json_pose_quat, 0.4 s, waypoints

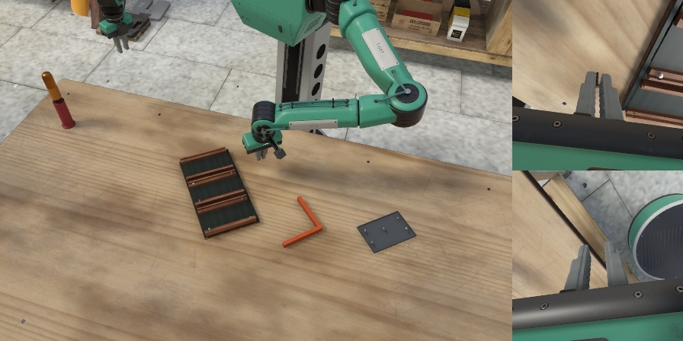R 431 -440 159, 0 0 -100, -100 5 0, 18. L 469 257 88, -12 -16 -98, 87 -49 -3, 6. Base. Camera 1186 827 1122, -49 -40 -77, -64 77 0
{"right": {"position": [0.431, -0.440, 0.159], "rotation": [0.001, 0.689, -0.725, 0.001], "gripper": 0.018}, "left": {"position": [0.469, 0.257, 0.088], "rotation": [0.037, 0.857, 0.505, -0.093], "gripper": 0.006}, "base": [0.000, 0.000, 0.000]}

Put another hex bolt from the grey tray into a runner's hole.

{"left": {"position": [0.493, 0.145, 0.079], "rotation": [0.118, 0.840, 0.484, -0.216], "gripper": 0.004}}
